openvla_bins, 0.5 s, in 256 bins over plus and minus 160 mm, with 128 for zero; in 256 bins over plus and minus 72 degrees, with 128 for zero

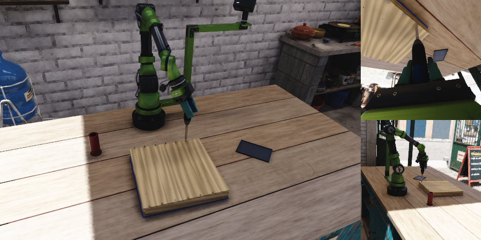R 47 -32 1063, 43 84 32, 38 -49 78, 36. Camera 751, 5 -84 -55

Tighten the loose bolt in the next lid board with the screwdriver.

104 128 119 128 128 128 0
